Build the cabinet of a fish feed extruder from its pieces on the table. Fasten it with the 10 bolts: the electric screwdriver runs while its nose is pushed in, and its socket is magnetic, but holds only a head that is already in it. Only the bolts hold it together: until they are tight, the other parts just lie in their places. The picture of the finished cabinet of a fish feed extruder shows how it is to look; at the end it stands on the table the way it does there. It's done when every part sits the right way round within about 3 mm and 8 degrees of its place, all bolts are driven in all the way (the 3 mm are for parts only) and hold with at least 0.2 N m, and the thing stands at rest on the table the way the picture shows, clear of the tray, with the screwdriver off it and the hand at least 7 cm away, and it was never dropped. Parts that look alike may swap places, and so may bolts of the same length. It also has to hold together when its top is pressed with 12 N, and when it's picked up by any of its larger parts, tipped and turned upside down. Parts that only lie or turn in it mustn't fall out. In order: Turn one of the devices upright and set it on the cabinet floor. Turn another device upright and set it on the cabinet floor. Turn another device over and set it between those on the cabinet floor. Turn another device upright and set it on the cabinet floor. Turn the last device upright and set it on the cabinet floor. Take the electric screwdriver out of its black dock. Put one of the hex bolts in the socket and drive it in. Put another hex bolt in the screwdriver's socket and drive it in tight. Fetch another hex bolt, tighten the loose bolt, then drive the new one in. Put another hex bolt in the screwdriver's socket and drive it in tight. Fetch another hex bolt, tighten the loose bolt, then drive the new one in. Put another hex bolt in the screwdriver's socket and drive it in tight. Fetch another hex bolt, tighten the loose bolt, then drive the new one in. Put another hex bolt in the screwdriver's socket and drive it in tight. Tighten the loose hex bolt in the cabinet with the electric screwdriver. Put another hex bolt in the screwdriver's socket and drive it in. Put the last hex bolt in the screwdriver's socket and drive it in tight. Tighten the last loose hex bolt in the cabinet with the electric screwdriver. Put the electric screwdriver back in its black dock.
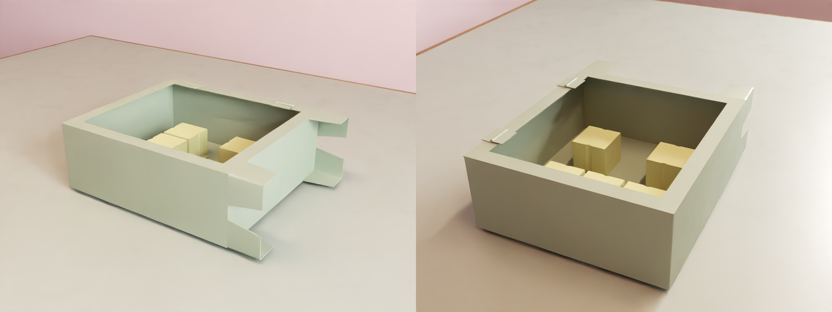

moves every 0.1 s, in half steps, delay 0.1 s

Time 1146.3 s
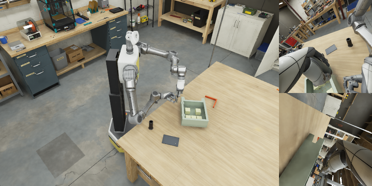C543 R588849605579527445559494581000t519546622i520555623m507548569r489546561e486839540 L584815595502600509515491599021t516469633i527433634m507430634r489454560e580778701

Rt500505498 Lt492466486
Rt500505498 Lt492466486
Rt500505498 Lt492466486
Rt500505498 Lt493466486
Rt500505498 Lt493466486
Rt500505498 Lt493466486
Rt500505498 Lt493466486
Rt500505498 Lt493466486
Rt500505498 Lt493466486
Rt500505498 Lt493466486
Rt500505498 Lt493466486
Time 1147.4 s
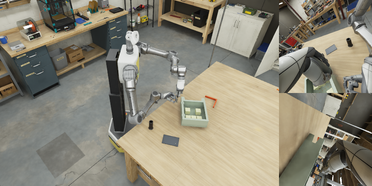C543 R588849605579527445559494581000t519546622i520555623m507548569r489546561e486839540 L584815595502600509515491599021t516469633i527433634m507430634r489454560e580778701

Rt500505498 Lt493466486
Rt500505498 Lt493466486
Rt500505498 Lt493466486
Rt500505498 Lt493466486
Rt500505498 Lt493466486
Rt500505498 Lt493466486
Rt500505498 Lt493466486
Rt500505498 Lt493466486
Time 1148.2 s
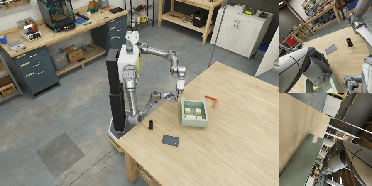C543 R588849605579527445559494581000t519546622i520555623m507548569r489546561e486839540 L584815595502600509515491599021t516469633i527433634m507430634r489454560e580778701

Rt500505498 Lt493466486
Rt500505498 Lt493466486
Rt500505498 Lt493466486
Rt500505498 Lt493466486
Rt500505498 Lt493466486
Rt500505498 Lt493466486
Rt500505498 Lt493466486
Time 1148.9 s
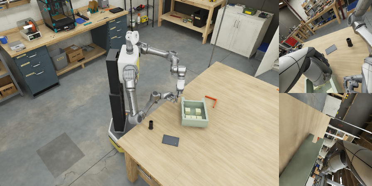C543 R588849605579527445559494581000t519546622i520555623m507548569r489546561e486839540 L584815595502600509515491599021t516469633i527433634m507430634r489454560e580778701

Rt500505498 Lt493466486
Rt500505498 Lt493466486
Rt500505498 Lt493466486
Rt500505498 Lt493466486
Rt500505498 Lt493466486
Rt500505498 Lt493466486
Rt500505498 Lt493466486
Rt500505498 Lt493466486
Rt500505498 Lt493466486i497512496
Rt500505498 L504498500t493466486
Rt500505498 L512500500t493466486
Rt500505498 L528502497t493466486
Rt500505498 L544502494t493466486
